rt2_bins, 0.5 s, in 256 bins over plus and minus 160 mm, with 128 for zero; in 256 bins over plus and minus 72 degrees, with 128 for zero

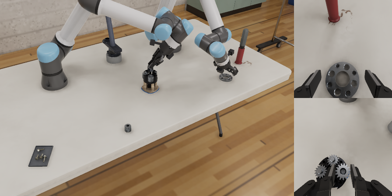R 374 52 148, -30 -55 -78, -87 50 -2, 31. L 546 480 51, -16 62 -77, 97 26 1, 85. Camera 1531 -727 985, -66 43 -61, 54 84 1

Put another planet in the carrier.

0 128 128 118 128 128 128 196 128 128 128 128 128 128 0
